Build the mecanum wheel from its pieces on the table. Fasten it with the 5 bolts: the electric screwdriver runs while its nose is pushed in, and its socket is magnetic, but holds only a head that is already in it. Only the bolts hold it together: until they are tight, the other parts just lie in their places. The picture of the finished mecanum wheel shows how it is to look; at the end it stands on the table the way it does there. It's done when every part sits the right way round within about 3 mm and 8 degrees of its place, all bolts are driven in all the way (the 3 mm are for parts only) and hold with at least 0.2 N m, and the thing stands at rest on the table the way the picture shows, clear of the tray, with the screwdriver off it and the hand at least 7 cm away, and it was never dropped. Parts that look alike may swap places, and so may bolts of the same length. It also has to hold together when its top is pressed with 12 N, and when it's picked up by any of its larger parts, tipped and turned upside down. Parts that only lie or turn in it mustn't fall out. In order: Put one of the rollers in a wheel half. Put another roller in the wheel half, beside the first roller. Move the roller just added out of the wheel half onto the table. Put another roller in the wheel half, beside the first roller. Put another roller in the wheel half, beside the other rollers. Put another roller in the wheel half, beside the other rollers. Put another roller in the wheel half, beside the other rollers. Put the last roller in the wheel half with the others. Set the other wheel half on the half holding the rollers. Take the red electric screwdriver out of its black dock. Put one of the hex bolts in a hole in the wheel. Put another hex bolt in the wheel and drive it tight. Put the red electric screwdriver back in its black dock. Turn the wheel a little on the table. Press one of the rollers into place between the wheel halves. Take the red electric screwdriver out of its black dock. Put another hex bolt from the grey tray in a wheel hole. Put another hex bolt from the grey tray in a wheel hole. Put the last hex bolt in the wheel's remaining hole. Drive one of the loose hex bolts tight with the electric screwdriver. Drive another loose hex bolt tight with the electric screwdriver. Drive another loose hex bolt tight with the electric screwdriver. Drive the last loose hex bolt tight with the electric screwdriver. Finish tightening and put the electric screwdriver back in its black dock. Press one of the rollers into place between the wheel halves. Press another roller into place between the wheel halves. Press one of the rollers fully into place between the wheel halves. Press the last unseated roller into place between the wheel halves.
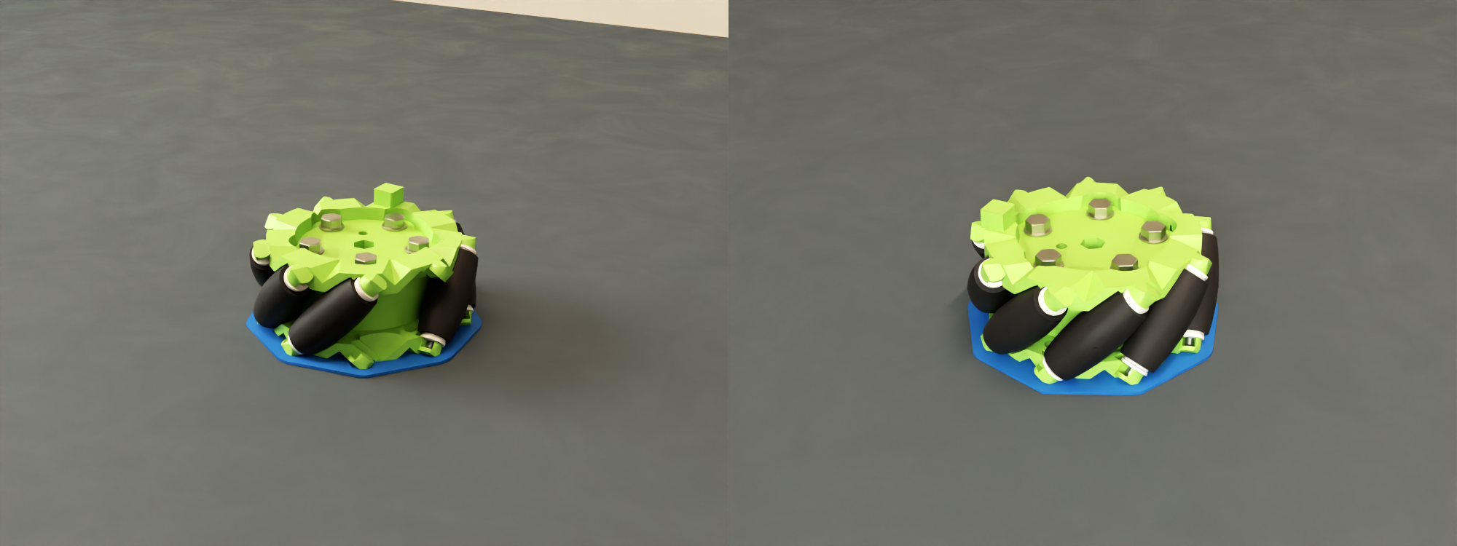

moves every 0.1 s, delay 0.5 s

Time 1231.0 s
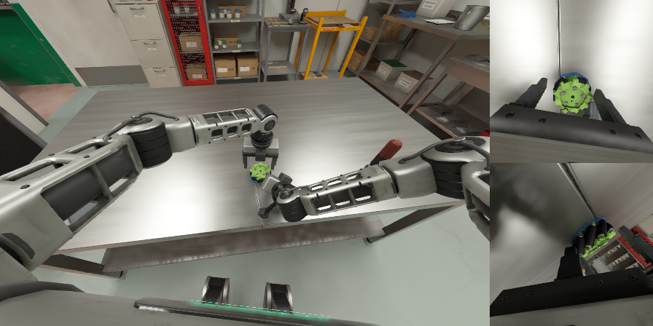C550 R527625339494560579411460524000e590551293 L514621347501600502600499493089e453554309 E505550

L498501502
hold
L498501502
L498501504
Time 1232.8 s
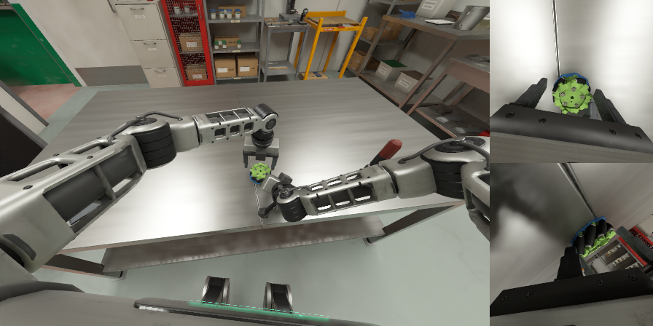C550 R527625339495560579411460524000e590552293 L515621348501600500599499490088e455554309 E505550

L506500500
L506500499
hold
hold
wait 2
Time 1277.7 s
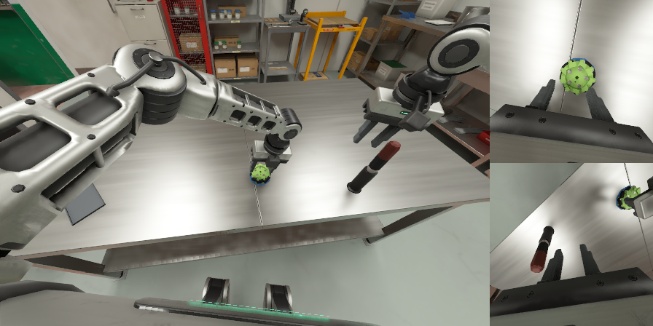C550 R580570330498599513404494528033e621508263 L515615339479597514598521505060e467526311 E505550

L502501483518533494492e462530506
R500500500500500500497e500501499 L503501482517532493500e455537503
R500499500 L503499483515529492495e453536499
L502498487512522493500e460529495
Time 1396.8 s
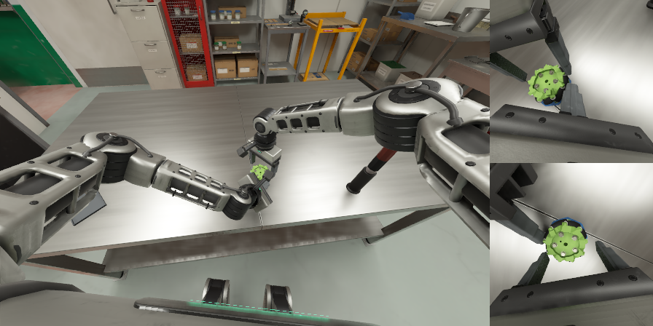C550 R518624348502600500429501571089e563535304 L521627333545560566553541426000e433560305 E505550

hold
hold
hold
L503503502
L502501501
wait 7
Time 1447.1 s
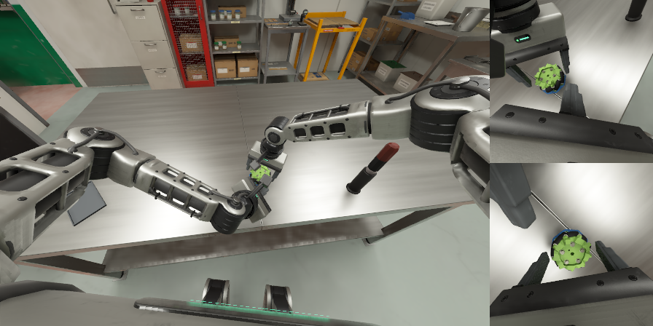C550 R515624342484599507410483540089e575533302 L518616321547561564553540425000e428557305 E505550

R506485502499512499500 L454494490484497510505
R510491502498520498500 L453495489483496510500
R514496504497528496503 L451493488483496510505
R515501503496533496500e495494501 L451492487484496510500
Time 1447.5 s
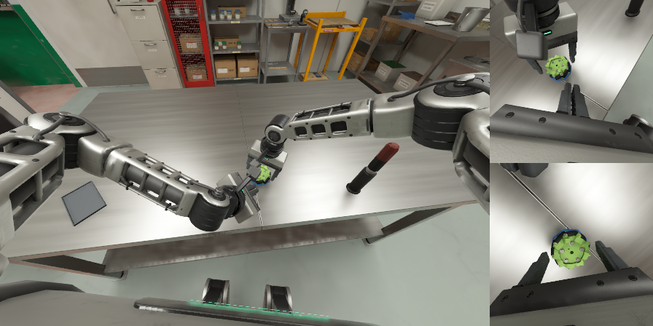C550 R515622342484599507410483540089e576532302 L506608316541570559552535422007e419548305 E505550

R516503503495535496503 L451491488484496510505e470476473
R516504503495535497500 L452491489484497510500
R515506502495534497500 L452493488483497510504
R514507502495529498500 L457492489485496509500e479493472
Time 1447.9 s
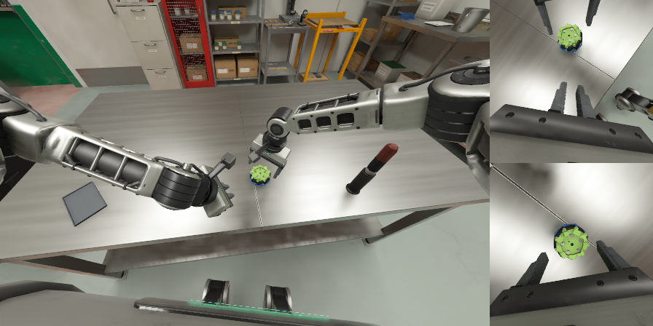C550 R519617343489599508421486560096e577528302 L484605311526588540552522418024e400532297 E505550

R511507503497523499500e500506500 L463491490487497507500
R507508501498515499500 L472494493490498506500
R504508500498508499504 L482496496494499504500
R502502501500503500500 L491496499497499503500
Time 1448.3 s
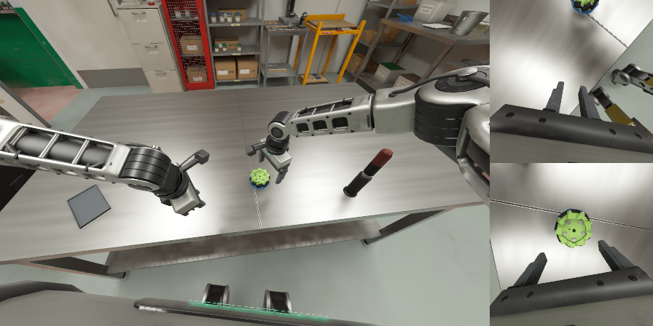C550 R525623344497600505461495592099e575532303 L464606305511598519554510416033e388529286 E505550

R500502499 L496499499498499501504
R500501500500500500497
L500500501500500500497
hold
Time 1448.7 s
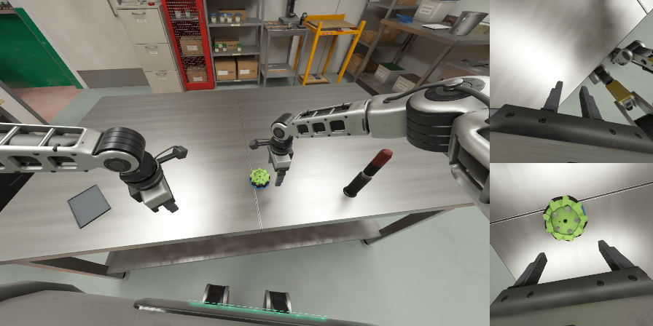C550 R529626345500600500488500599099e574534303 L450603301502600503557501418033e383529278 E505550

hold
hold
hold
hold
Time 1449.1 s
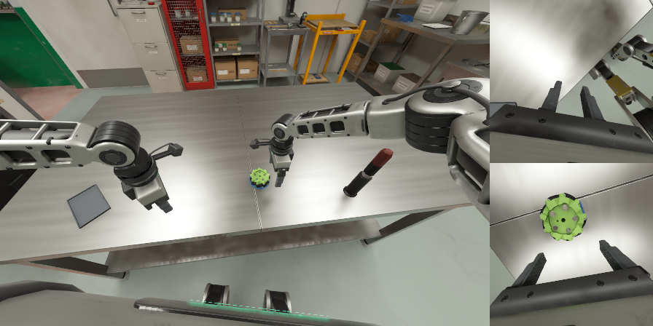C550 R530627345500600500491500600100e574534302 L448602301501600500557499418037e382529277 E505550

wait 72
R500499500
hold
Re503503500 Le499506498
Le498511497
Re505506499 L500499500e498513496
Le498512497
Re505507499 Le499512498
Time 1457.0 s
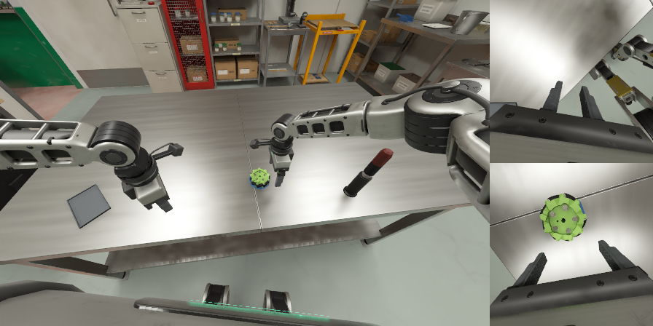C550 R530627345500600500491500600100e574534302 L448602301500600500557500418034e382528277 E505550

L500501500e499511498
hold
R500501500 Le500506499
R500501500
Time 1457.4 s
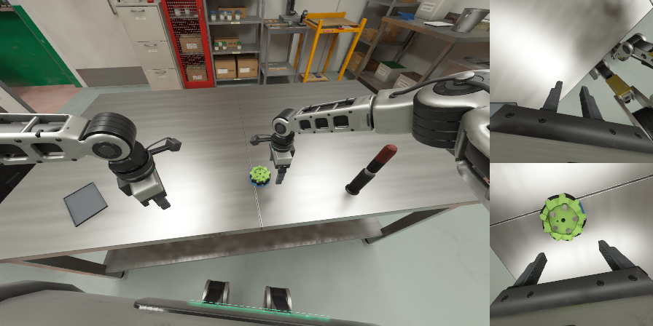C550 R530622345500600500491500600100e576531302 L448598301501600500557499418034e382527276 E505550

hold
R500498501
hold
hold
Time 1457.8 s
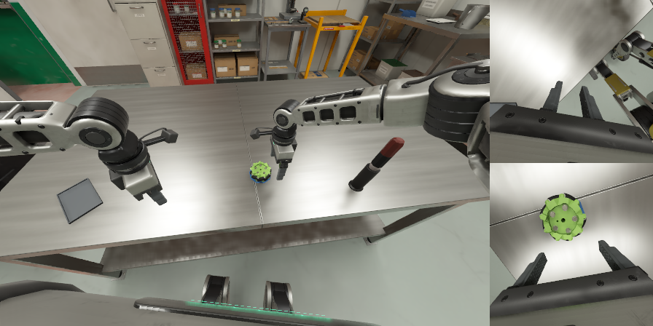C550 R530616345500600500491500600100e577528302 L448592301500600500557500418034e381526275 E505550

hold
hold
hold
hold
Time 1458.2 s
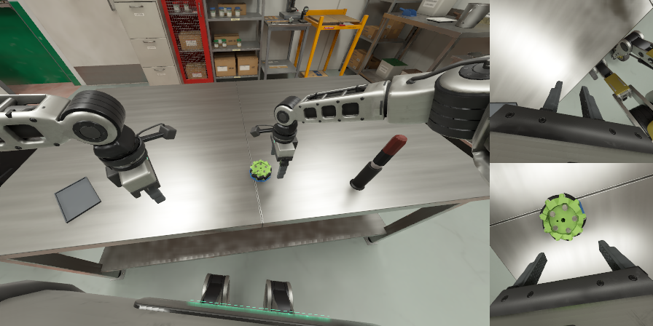C550 R530614345500600500491500600100e578527302 L448590301500600500557500418034e381525275 E505550

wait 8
L501500500501500500503
L505502501502500499500
L511504503504501498493
L520508506507502496500
L529510509510502494496
L537512512513503492500
L542513514515503491495
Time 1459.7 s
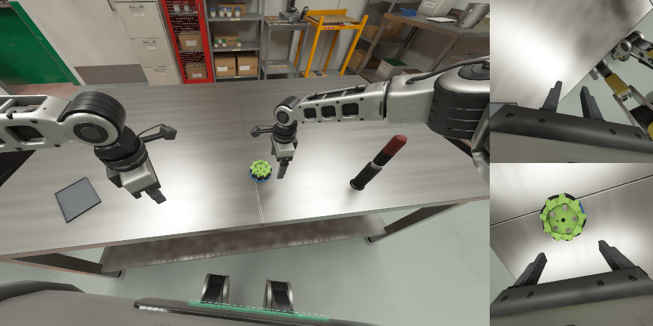C550 R530614345500600500491500600100e578527302 L448590301501600501557500418037e381525275 E505550

L545514513516503491500
L546515512516503491495e527515529
L545514512516504490500
L544513513516504490495
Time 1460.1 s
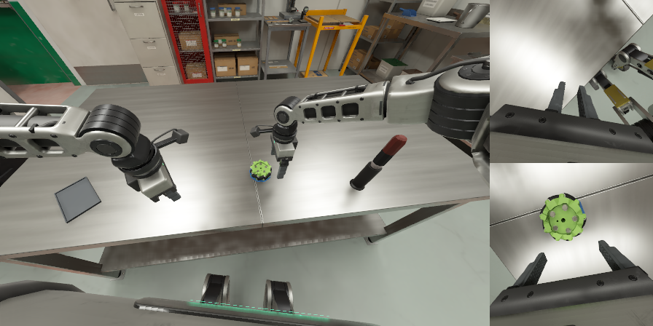C550 R530614345500600500491500600100e578527302 L458594304507599512555506417024e384526280 E505550

L544512513516503490500
L544511514516503490500
L544511514516503490500
L542511513515503491491
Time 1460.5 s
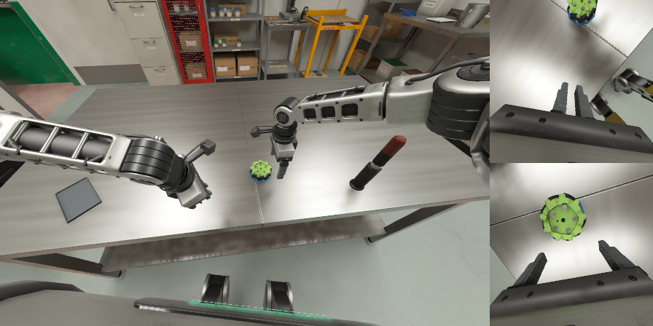C550 R530615345500600500491500600100e577528302 L477601310521592534553518417014e394533292 E505550

L538510511514503492500
L532509509512503493500
L522506507508502495500
L513503505505501497500
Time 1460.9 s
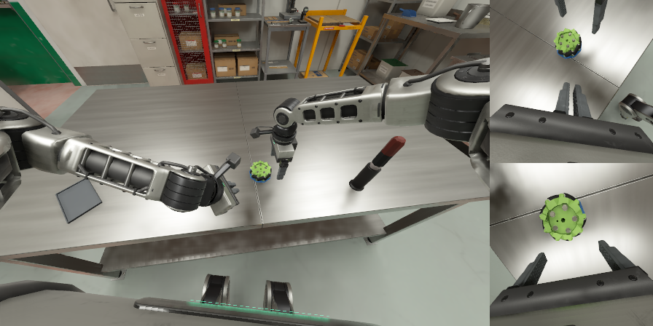C550 R530615345500600500491500600100e577528302 L496606316535578552552530420009e407544300 E505550

L506500502
L502500500
hold
hold
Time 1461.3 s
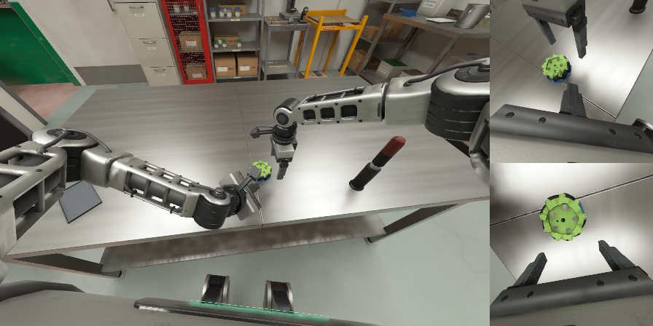C550 R530615345500600500491500600100e577528302 L511610320545563563552538424000e418556302 E505550

hold
hold
hold
hold
hold
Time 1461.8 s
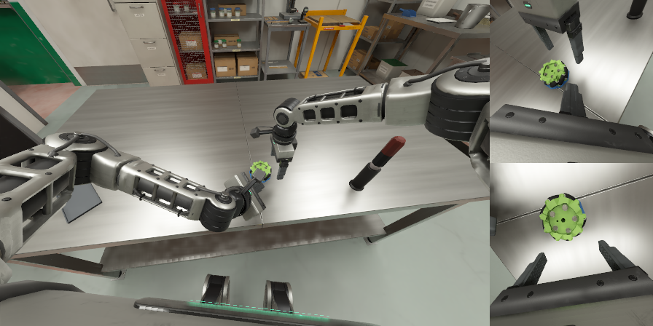C550 R530615345500600500491500600100e577528302 L514610321547560565553540425000e421558302 E505550

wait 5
R500498500500499500500
R499495500501497500503
R496492500502491501500
R494491500502484501495
R491494499503475501500
R488496498504468501497e500497500
R486498497504464502500
R485498498504462504497 L500500500
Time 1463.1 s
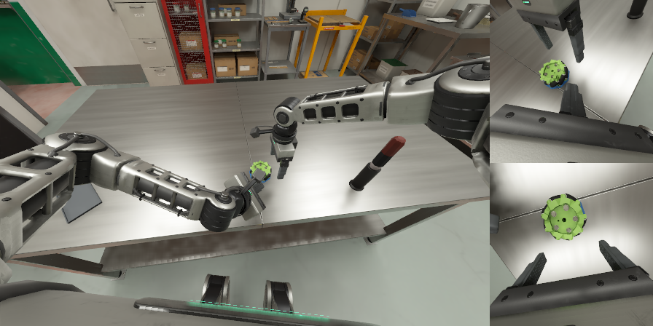C550 R529614345500600501487499599103e578527302 L514610321547560565553540425000e421558302 E505550

R485499497504462504500
R485498498504463504500e502503499
R486501497503467504500
R489505497501473504500
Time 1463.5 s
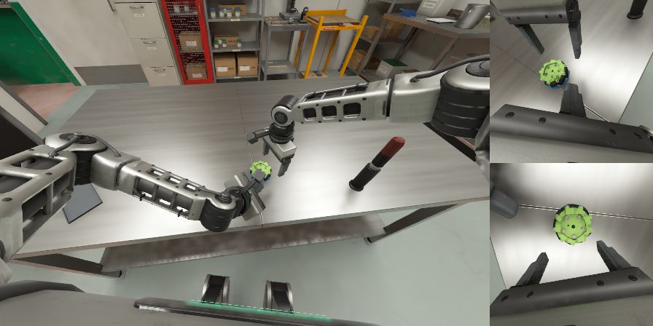C550 R525612344497600505450494586093e578527302 L514611321547560565553540425000e421559302 E505550

R493509498501482503500
R497512499501489501503
R498511499
R500508499500499500495
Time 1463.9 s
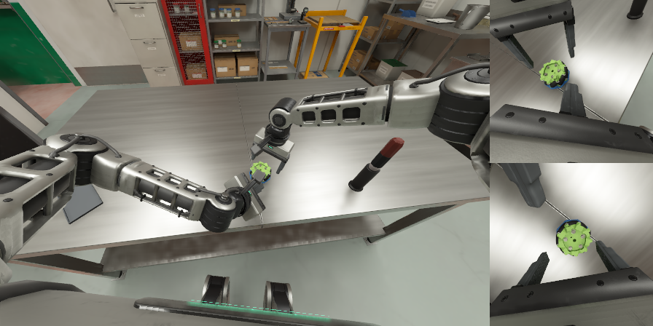C550 R519612343488599506413486547090e579529301 L514612321547560565553540425000e421559302 E505550

R501504500
hold
R500500500
hold
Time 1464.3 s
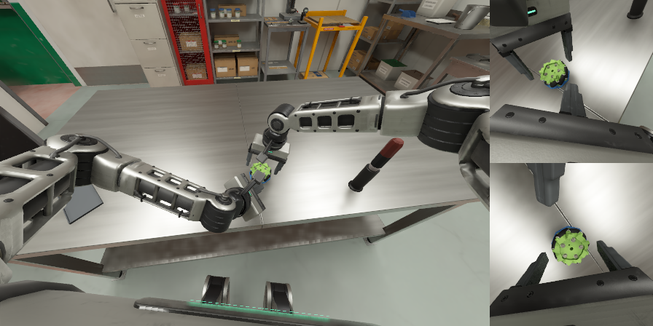C550 R516616342483599504404483524093e579533301 L514612321547560565553540425000e421559302 E505550

hold
hold
hold
hold
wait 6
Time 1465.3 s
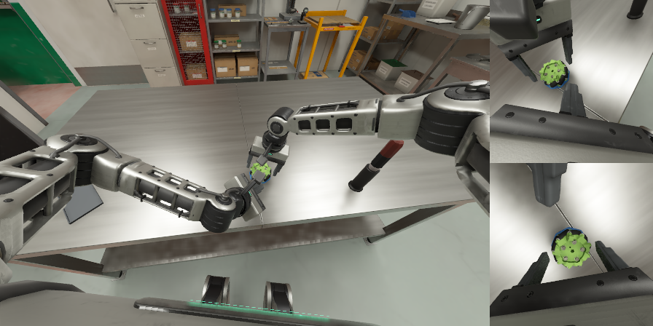C550 R516618342483599504404483524088e579534301 L514612321547560565553540425000e421559302 E505550

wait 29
R500502500
R499503501
R499503501
R499503500 L501501501
R500503500 L502502502
R500503500500499500500 L503504504
L505506507
L508508510
L509511511
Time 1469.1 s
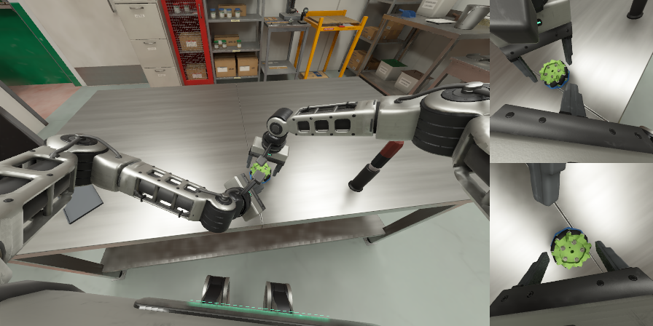C550 R516619342483599504404483524088e578535301 L514612321547560565553540425000e421559302 E505550

L509512512
L509511512
L509509510
L506506507
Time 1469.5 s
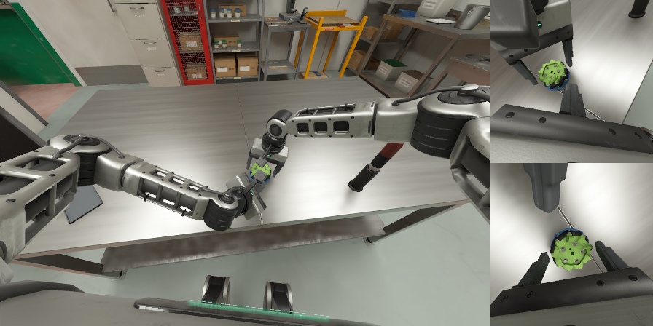C550 R516620342483599504404483523088e578536301 L515614323547560565553540425000e422559302 E505550

L503504504
L501502502
hold
hold
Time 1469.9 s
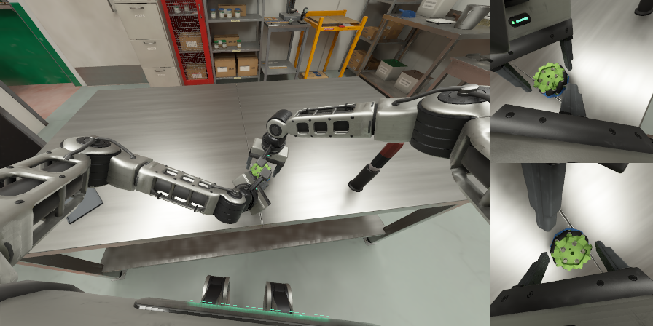C550 R516620342483599504404483523088e578536301 L519618328546560565553540425000e426561303 E505550

hold
hold
hold
hold
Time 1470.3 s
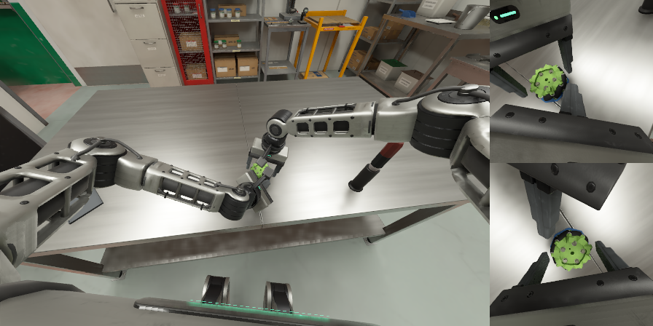C550 R516620342483599504404483523088e578536301 L521620330547560565553540425000e428562303 E505550

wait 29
L500501500
L501502501
L501504502
L501504503
L500504504501500500500
L500503504
L500502504
L500501503
L500501502
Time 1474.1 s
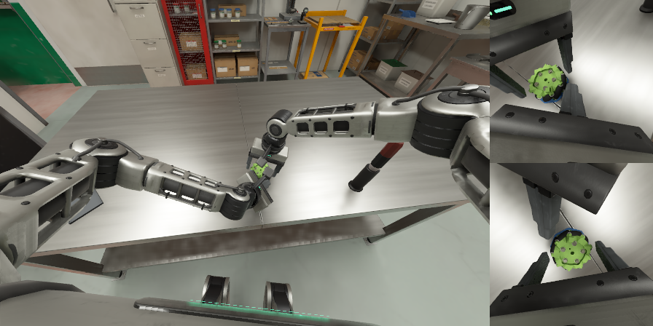C550 R516620342483599504404483523088e578536301 L521622331547560565553540425000e429562303 E505550

L500501502
L501502501
L501502501
L501502501
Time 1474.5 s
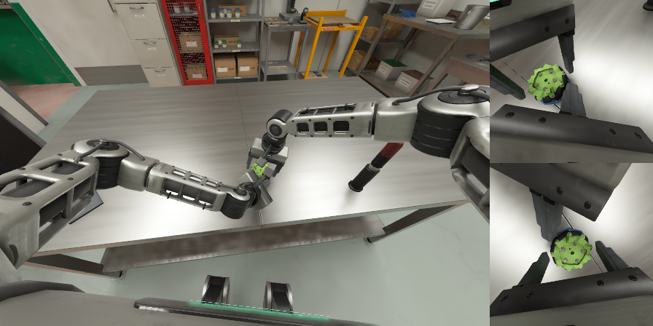C550 R516620342483599504404483523088e578536301 L521623332546560565553540425000e429563303 E505550

hold
L501501501
hold
hold
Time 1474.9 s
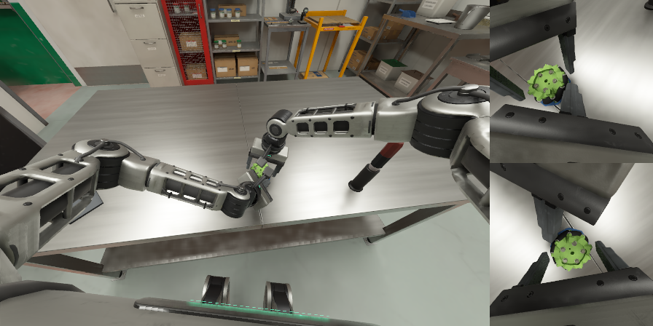C550 R516620342483599504404483523088e578536301 L521623333547560565553540425000e429563303 E505550

hold
hold
hold
hold
hold
L502502501
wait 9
R501500501500502500500
R503500503499507498500
R505500505498513496500
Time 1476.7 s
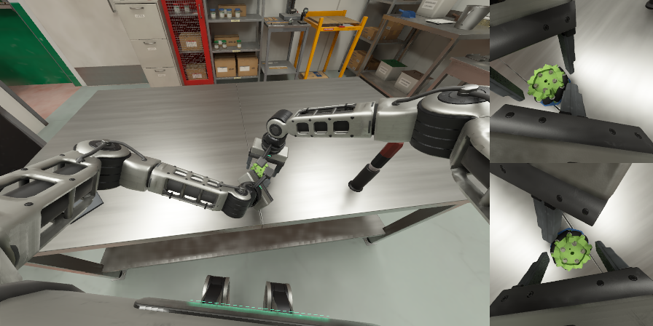C550 R516620342483599504404483523088e578536301 L522623333546560566553541426000e430563303 E505550

R506500507497521494500
R508500509496527493500
R508500510496528493500e483497504
R506500508496524494500
R503500507497516496500
R500500505498508498500
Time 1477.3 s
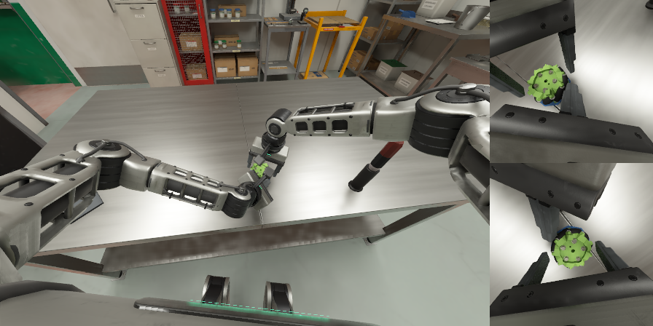C550 R517620343487599504407486533088e577535302 L522623333546560566553541426000e430563303 E505550

R498500504
R498500503
hold
hold
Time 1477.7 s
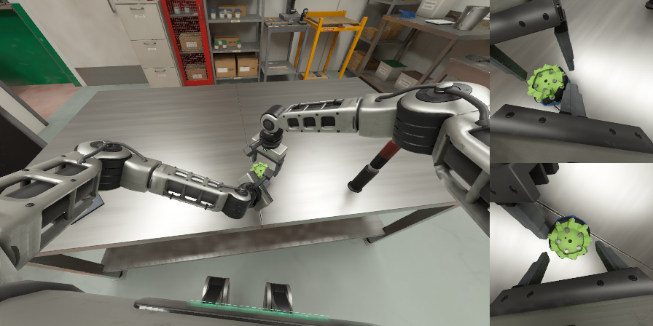C550 R520621347498600501425497566088e570536303 L522625333546560566553541426000e430564303 E505550

hold
hold
hold
hold
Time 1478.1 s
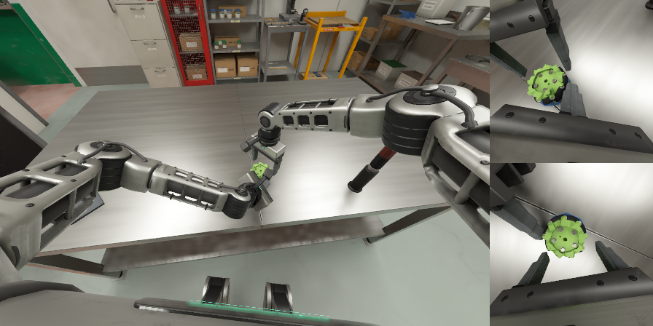C550 R519620349499600500430500572088e568537304 L522625333546560566553541426000e430564303 E505550

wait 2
R499502500
R498503500
R498503500
R498502500 L502502502
R498502499
R498503499
R497503499
R496503498
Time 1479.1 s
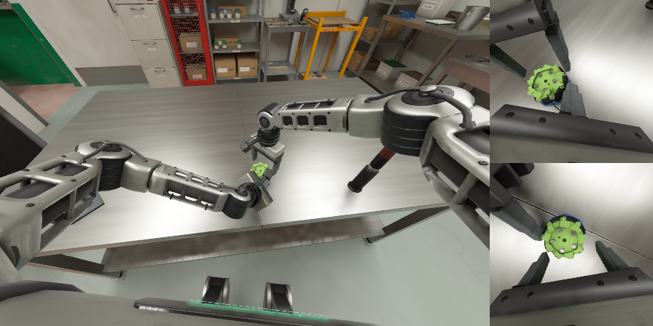C550 R519621349499600500430500571088e567537304 L522625333546560566553541426000e430564303 E505550

R496504497
R495504496
hold
hold
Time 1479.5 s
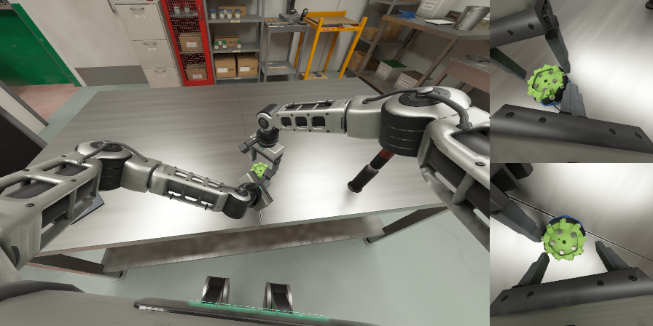C550 R518621349500600500430500571089e567537304 L521625333546560566553541426000e430564303 E505550

hold
hold
hold
hold
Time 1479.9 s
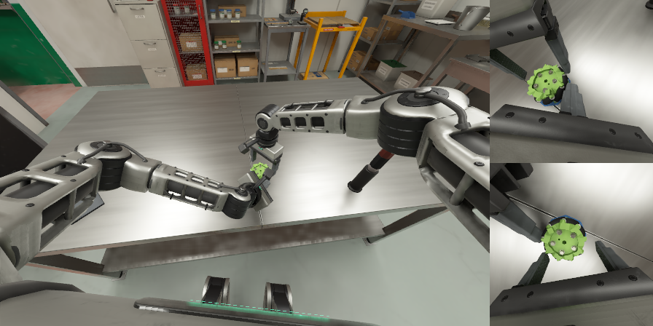C550 R518622349501600500430500571088e566537304 L521625333546560566553541426000e430564303 E505550

hold
hold
L502503502
hold
L503504503
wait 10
R495504496
